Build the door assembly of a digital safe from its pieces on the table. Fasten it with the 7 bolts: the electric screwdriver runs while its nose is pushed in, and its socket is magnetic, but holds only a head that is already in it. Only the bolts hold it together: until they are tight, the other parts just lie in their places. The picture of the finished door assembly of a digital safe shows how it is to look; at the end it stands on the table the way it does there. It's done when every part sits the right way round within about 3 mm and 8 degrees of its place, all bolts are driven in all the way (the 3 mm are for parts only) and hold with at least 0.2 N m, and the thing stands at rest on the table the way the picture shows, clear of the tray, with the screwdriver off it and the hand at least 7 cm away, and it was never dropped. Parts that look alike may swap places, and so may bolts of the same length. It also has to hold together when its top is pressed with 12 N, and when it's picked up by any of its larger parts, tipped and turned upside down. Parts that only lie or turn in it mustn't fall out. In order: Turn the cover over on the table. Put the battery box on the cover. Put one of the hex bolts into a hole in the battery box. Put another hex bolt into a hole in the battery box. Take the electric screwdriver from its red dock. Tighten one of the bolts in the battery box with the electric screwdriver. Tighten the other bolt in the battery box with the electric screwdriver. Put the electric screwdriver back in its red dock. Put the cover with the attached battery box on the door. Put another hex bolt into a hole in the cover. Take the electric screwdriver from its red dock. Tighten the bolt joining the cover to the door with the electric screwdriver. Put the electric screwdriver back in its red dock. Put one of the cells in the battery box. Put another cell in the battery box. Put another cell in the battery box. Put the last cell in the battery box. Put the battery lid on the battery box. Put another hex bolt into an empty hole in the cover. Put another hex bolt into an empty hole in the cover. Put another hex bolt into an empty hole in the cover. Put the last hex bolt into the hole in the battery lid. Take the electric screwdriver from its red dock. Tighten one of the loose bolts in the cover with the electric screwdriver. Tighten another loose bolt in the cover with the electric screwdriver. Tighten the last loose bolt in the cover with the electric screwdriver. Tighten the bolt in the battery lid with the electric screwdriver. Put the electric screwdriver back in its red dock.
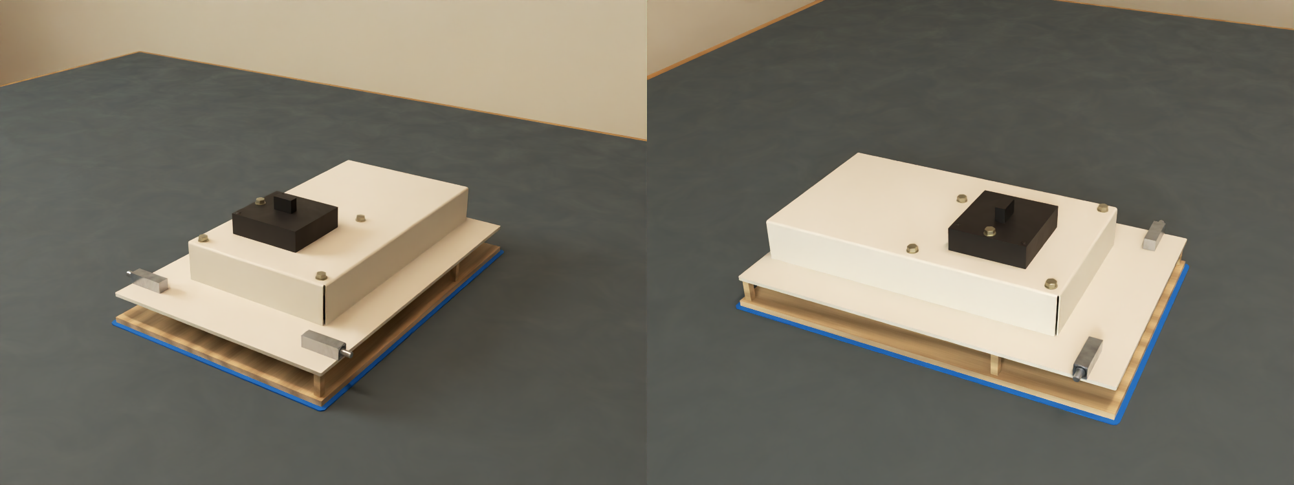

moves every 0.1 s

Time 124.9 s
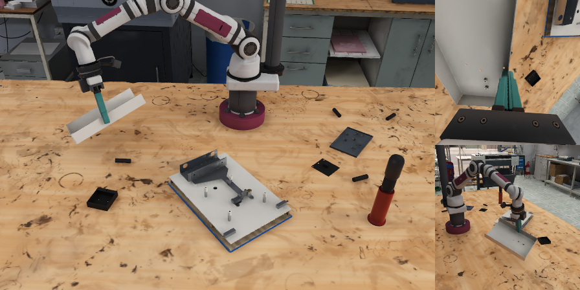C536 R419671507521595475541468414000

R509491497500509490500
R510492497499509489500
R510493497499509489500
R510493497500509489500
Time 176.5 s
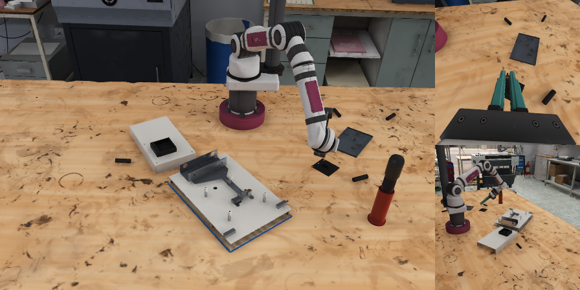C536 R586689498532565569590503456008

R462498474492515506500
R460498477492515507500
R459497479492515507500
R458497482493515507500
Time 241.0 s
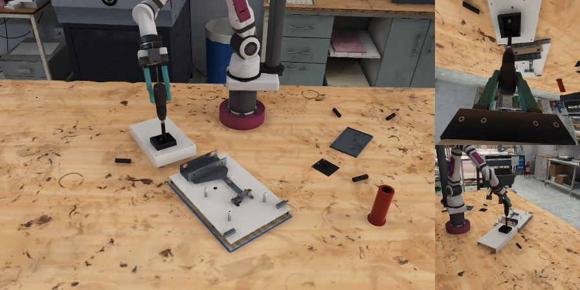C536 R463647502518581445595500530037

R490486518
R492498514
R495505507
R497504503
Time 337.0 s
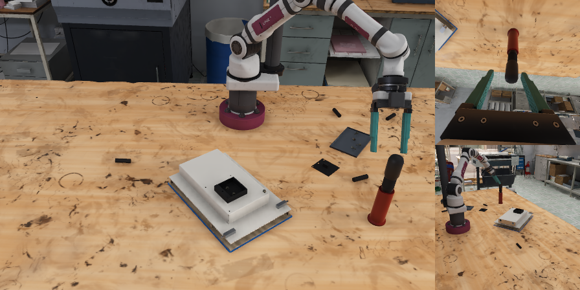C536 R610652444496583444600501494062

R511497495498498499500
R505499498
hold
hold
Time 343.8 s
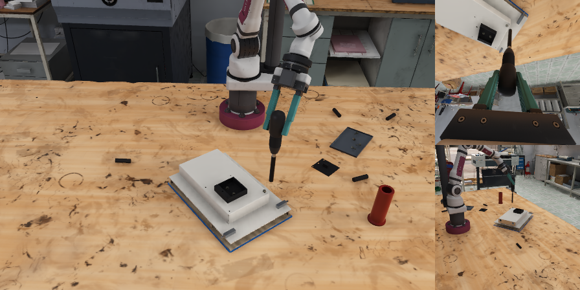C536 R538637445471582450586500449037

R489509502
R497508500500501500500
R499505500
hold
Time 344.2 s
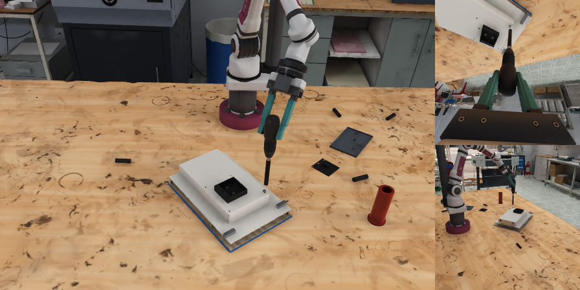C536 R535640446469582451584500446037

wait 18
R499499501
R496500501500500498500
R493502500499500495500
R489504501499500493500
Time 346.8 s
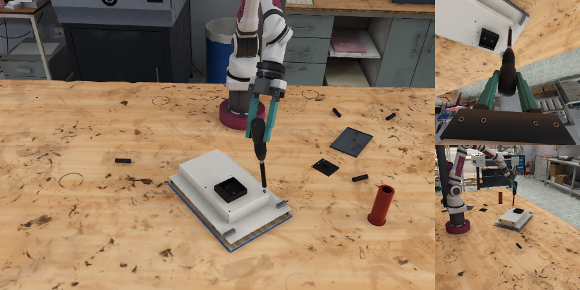C536 R527643446483585450583485447037

R493503500500500496500
R497503500
R500503500
R502503501
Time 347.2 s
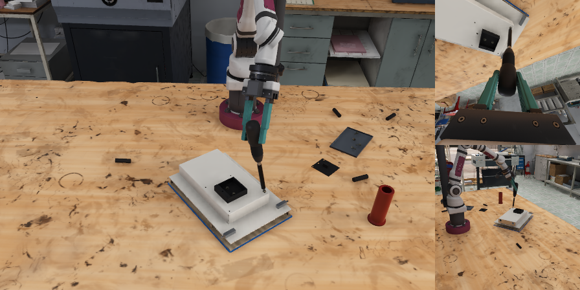C536 R525645446486585450583482447037

R502503501
R501502500
R500501500
hold
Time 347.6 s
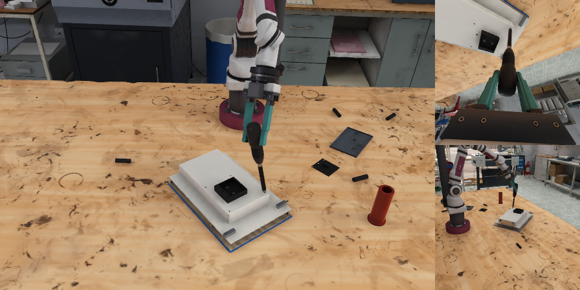C536 R525646446486585450583482447037

hold
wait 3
R500500500
R500501500
R501501500
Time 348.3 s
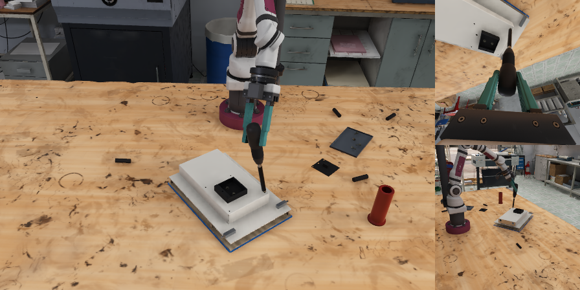C536 R525647446486585450583482447037

R501501500
hold
R500501500
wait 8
R500499500
R500498500
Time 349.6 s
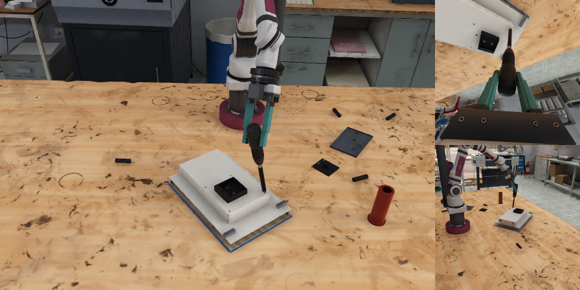C536 R526647446486585450583482447037

hold
hold
hold
R501500501
R501501501
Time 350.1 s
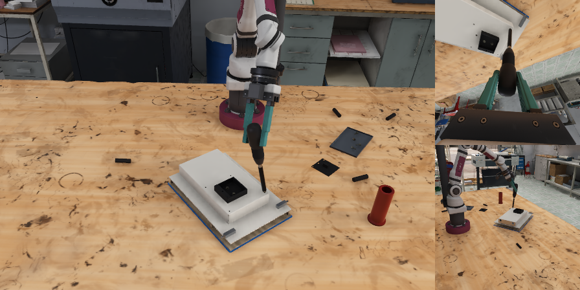C536 R526647446486585450583482447037

hold
R500501501
hold
hold
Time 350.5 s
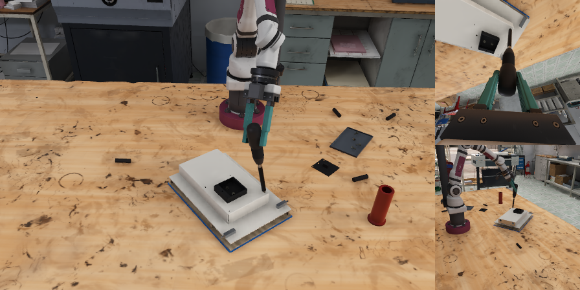C536 R526647447485585450583483447037

hold
hold
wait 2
R500497500
R501493499
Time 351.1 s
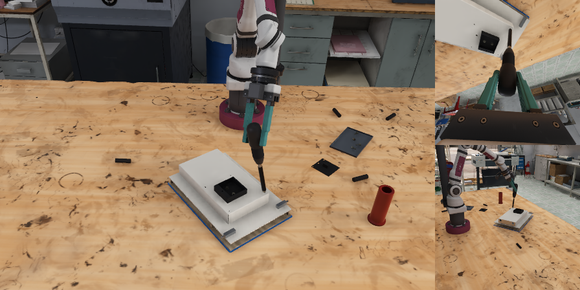C536 R526646447486585450583482447037

R505490499500500503500
R510490499500500507500
R515490498501500510500
R518490498501500511500
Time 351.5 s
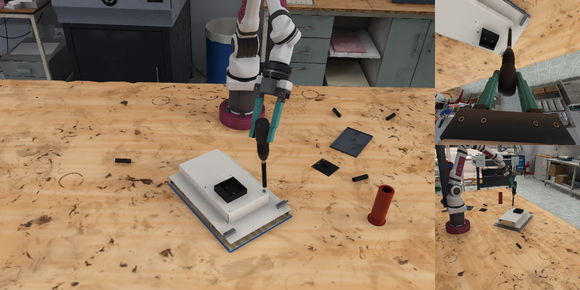C536 R530643446478584451584491446037

R515491499500500509500
R509494499500500506500
R505497499
hold
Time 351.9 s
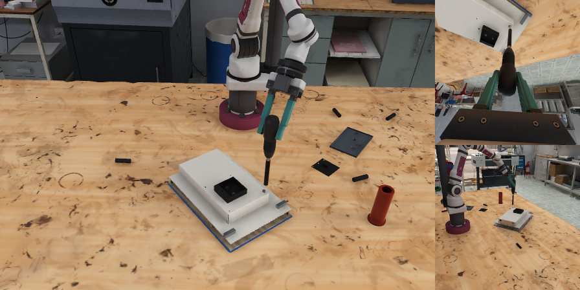C536 R534640446469582452584500446037

hold
R500500501500499501500
hold
R500499500500500500500
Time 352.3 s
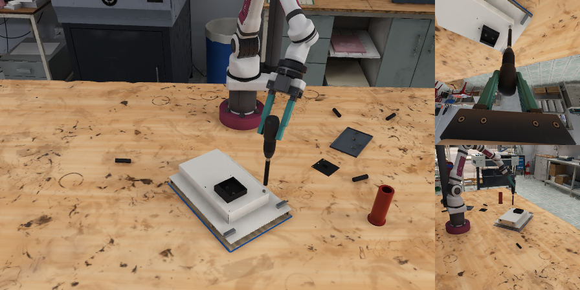C536 R534641446469582451585500447037

hold
hold
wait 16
R497500501499500498500
R492502502498500495500
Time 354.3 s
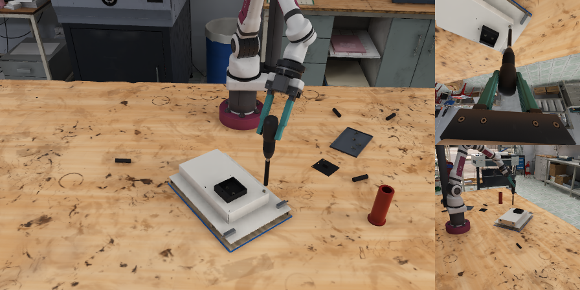C536 R533641446471582450585497447037

R487503503498500492500
R484505504498500490500
R482505505498500489500
R481506505498500489500
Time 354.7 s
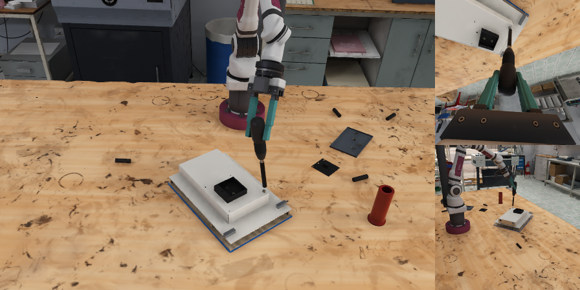C536 R526643448485584447583482447037

R482505505498501489500
R484504504498501491500
R488503503499500493500
R492502502499500496500
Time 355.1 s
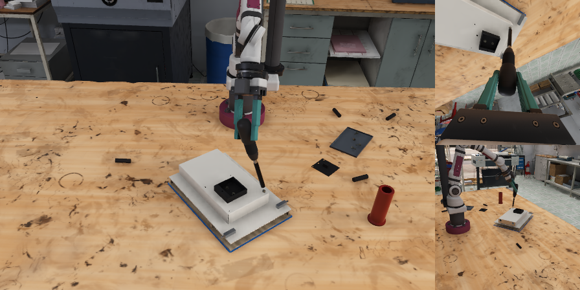C536 R521645449494584445580471448037

R496503501
R500503500
R502503499500500499500
R502503499
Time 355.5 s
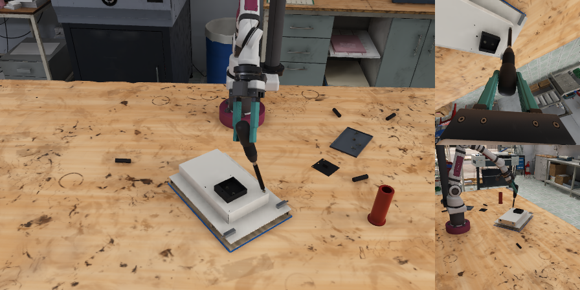C536 R520647449496583445580469448037

R501502500
R501501500
hold
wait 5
R501500500
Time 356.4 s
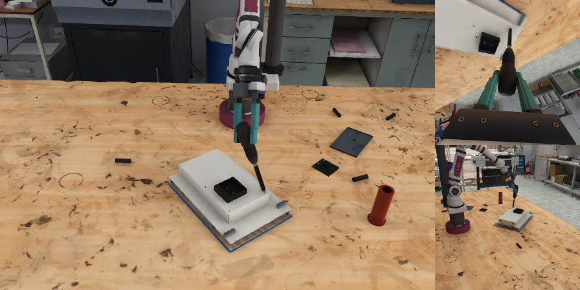C536 R520648449496583445580469448037

R501501500
hold
R500500500
R500500500
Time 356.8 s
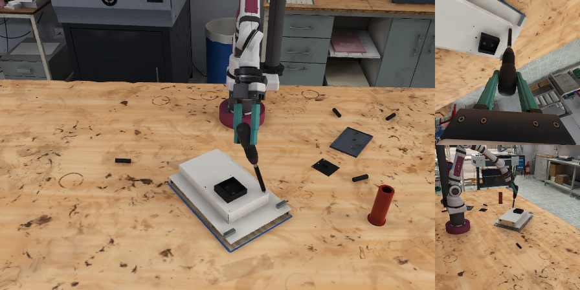C536 R520648449496583445580469448037

R500500500
R501501500
hold
hold
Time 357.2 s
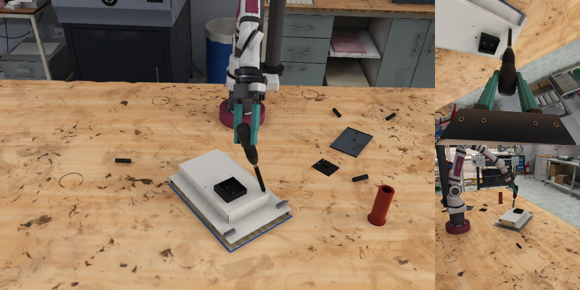C536 R521648449496583445580470448037

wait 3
R500500499
R500499500
R499498500
hold
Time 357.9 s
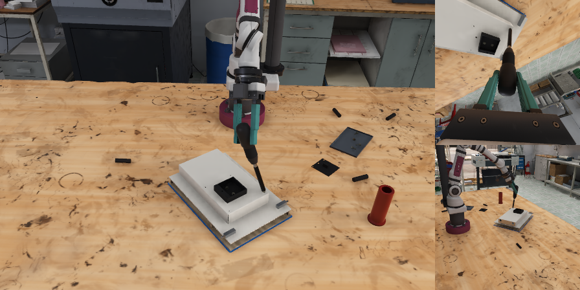C536 R520648449496583445580469448037

R500499500
hold
R501500500
R501500501
R500500501
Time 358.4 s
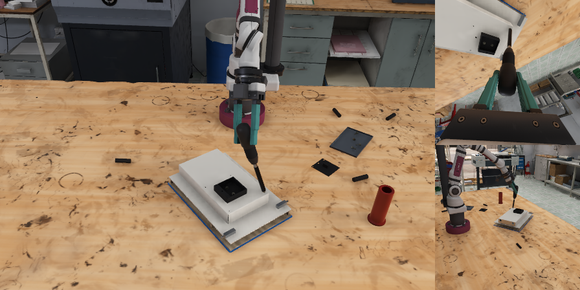C536 R520648449496583445579469448037

R500501501
hold
hold
hold
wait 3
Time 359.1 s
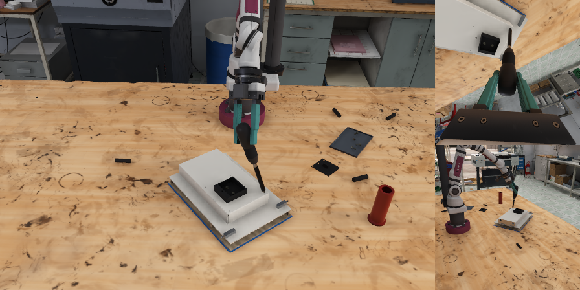C536 R520648449496583445580469448037

R500499500
R500498499
hold
hold
hold
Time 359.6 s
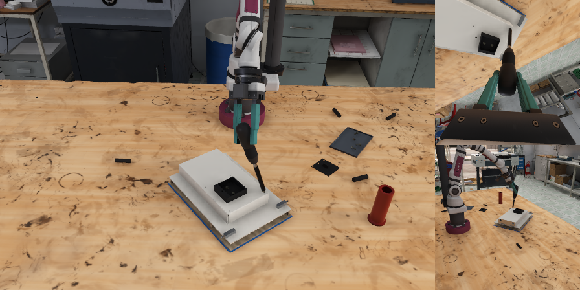C536 R520648449496583445580469448037

R501500500
R501501500
R501502500
hold
R501503500
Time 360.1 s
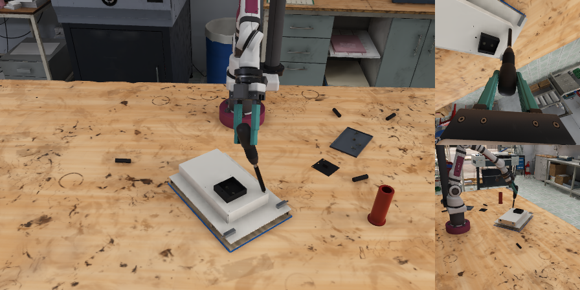C536 R521648449496583445580469448037

hold
hold
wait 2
R501501500
R500500500
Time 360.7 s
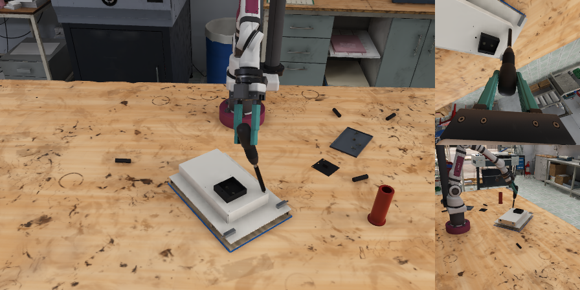C536 R521648449496583445580470448037

hold
hold
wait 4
R500498500
R500493500500500501500
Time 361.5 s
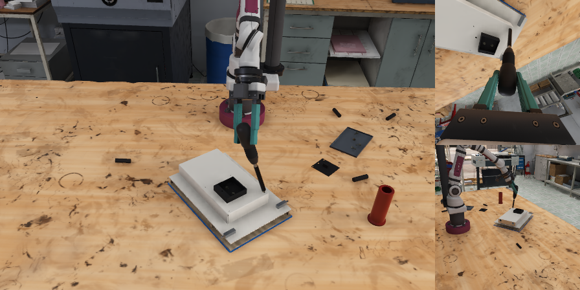C536 R521648449496583445580469448037

R504490499501500504500
R511491498502500507500
R516492497502500510500
R520491496502500512500
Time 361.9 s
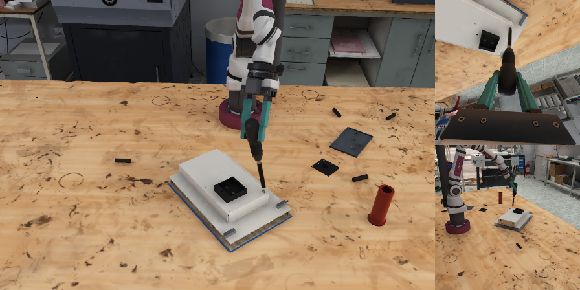C536 R526644448485584448583482447036

R521490495502500513500
R520490495503500513500
R515492496502499510500
R510495497500499506500
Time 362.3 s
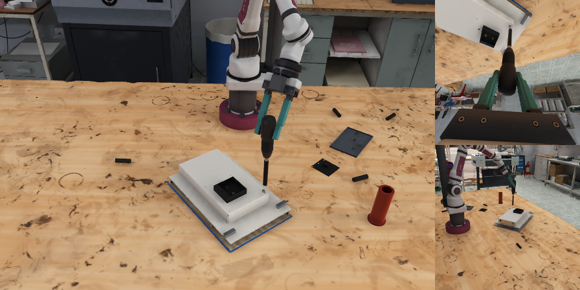C536 R533641446471582451584497446037

R506498499500500503500
R503499499
hold
hold
hold
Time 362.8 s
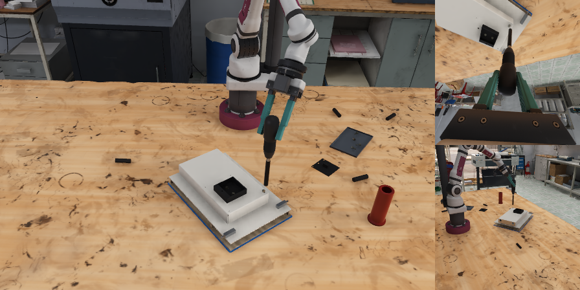C536 R534640446469582451584499446037

hold
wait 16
R498500501500501499500
R494501503500503496500
R489503505499505493500
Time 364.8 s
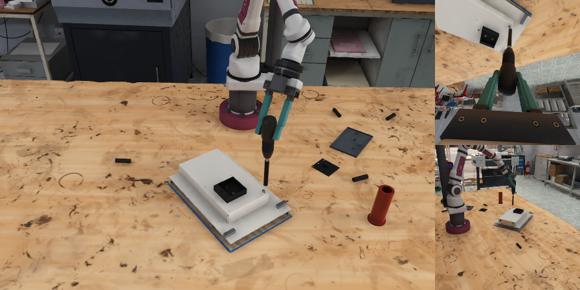C536 R532641446471583452583496444037

R484505506498507490500
R481507507498509488500
R479507507498510488500
R479507507498510488500
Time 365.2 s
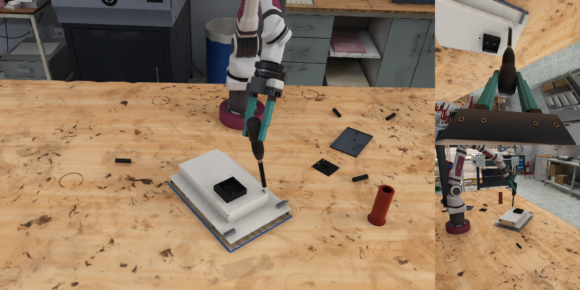C536 R524644449480585452573480434037

R480505506498509488500
R483504504499508490500
R488503503500506493500
R494502502
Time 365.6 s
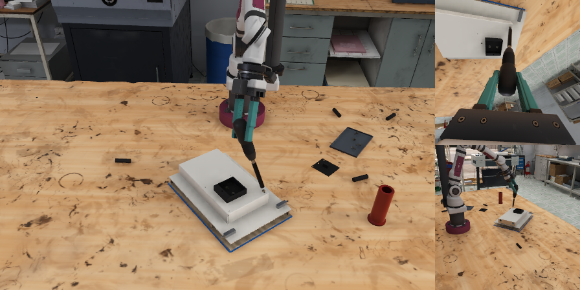C536 R518646451487587452563470428037

R498503501500501499500
R501503500
R502503500
R502502500
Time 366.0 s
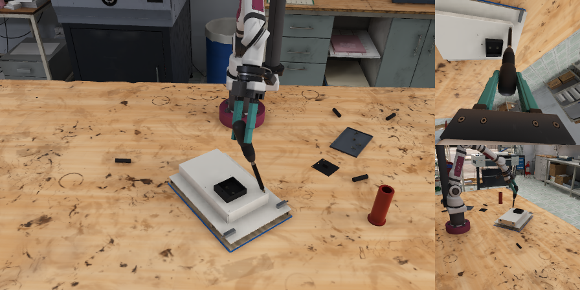C536 R518648451487587452562469427037

R501501500
hold
R500500500
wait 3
R501499500
